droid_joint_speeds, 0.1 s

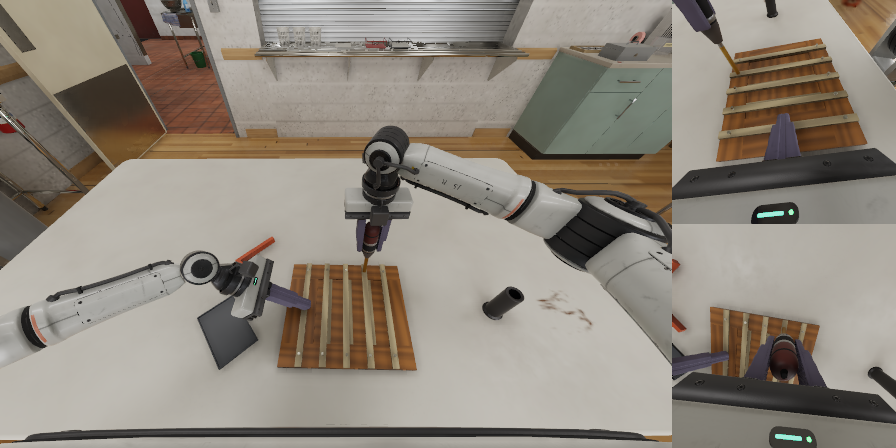R joints 73 22 -75 89 -106 98 -117, 481 -83 144, 0 0 -100, 1 -100 0, 37. L joints 39 53 -71 104 96 -45 -61, 378 80 33, 0 -72 -70, -100 1 -1, 0. Torso joints 385. Base. Head 0 48. Camera 147 0 593, 67 0 -74, 0 -100 0

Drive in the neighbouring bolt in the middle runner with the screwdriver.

[0.00, 0.00, 0.00, 0.00, 0.00, 0.00, 0.00, 1.00, 0.00, 0.00, 0.00, 0.00, 0.00, 0.00, 0.00, 1.00, 0.000, 0.000, 0.000, 0.00, 0.00, 0.00]
